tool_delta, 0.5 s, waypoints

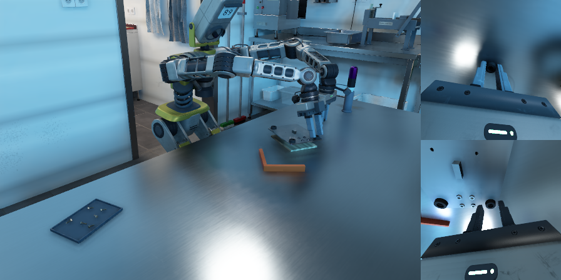R 384 465 1125, 21 94 -27, 79 0 61, 33. L 493 503 1386, 0 100 0, -70 0 -71, 22. Base. Camera 521, 0 40 92, 100 0 0

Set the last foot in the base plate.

R521460450501503505500 L496554443500500498494 B500500500
